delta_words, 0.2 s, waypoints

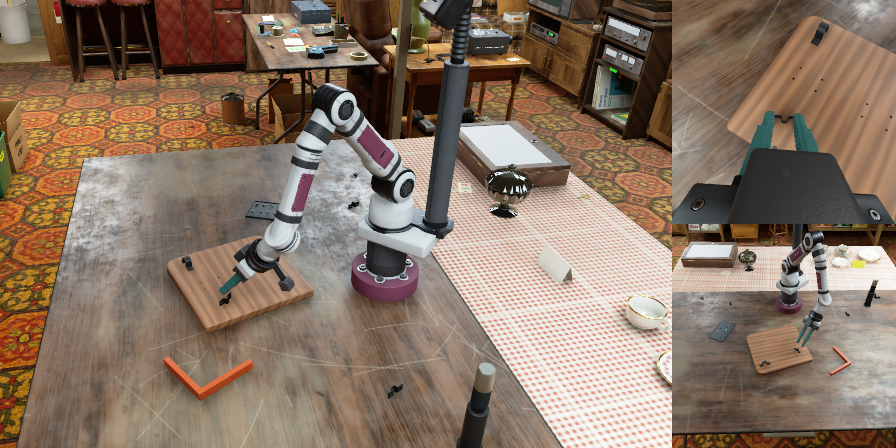R -217 851 1102, -53 78 34, 53 0 85, 23. Camera 932, 2 52 85, 100 -3 0

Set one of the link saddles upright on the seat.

R right 1 down 18 near 1 tipnear 1 ccw 1 tipright 1
